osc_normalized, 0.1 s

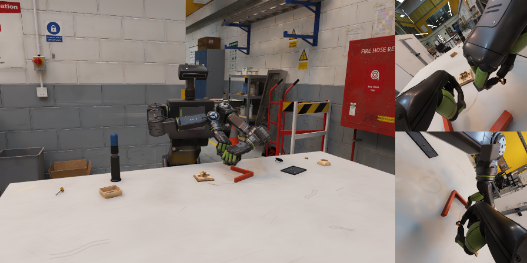R 496 80 60, 18 -19 -97, 89 44 8, 0, tips 18 37 106, 19 57 107, 7 44 66, -10 41 60, -21 41 54. L 590 80 47, -7 -30 -95, -19 94 -28, 0, tips 18 -43 106, 19 -52 107, 6 -45 62, -10 -43 56, -22 -42 51. Base. Camera 1836 -343 468, -96 21 -19, 21 98 1

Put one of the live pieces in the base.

[0.000, 0.000, 0.000, 0.000, 0.000, 0.000, 1.00, 0.000, 0.000, 0.000, 0.000, 0.000, 0.000, 0.000, 0.000, 0.000, 0.000, 0.000, 0.000, 0.000, 0.000, 0.000, 0.000, 0.000, 0.000, 0.000, 0.000, 0.000, 1.00, 0.000, 0.000, 0.000, 0.000, 0.000, 0.000, 0.000, 0.000, 0.000, 0.000, 0.000, 0.000, 0.000, 0.000, 0.000, 0.127, 0.011, -0.087]
